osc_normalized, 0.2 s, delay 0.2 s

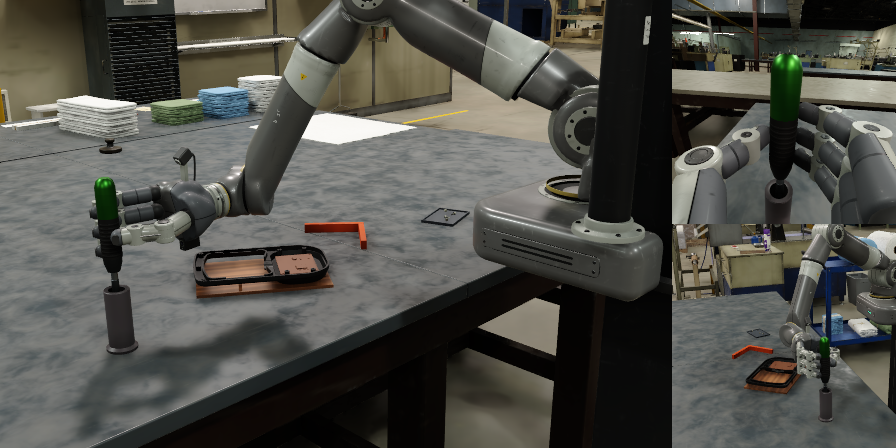R 513 556 185, -10 99 -3, 99 10 -1, 24, tips 0 -26 175, 30 22 178, 0 22 178, -30 22 178. Base. Camera -533 1065 542, 70 -64 -30, -68 -73 -1

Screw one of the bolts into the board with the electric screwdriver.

[0.013, -0.059, 0.152, -0.026, -0.015, 0.039, 0.88, 0.000, -0.003, 0.008, 0.000, 0.000, 0.000, 0.000, -0.009, -0.001, 0.000, 0.000, 0.000, 0.000, 0.000, 0.000]
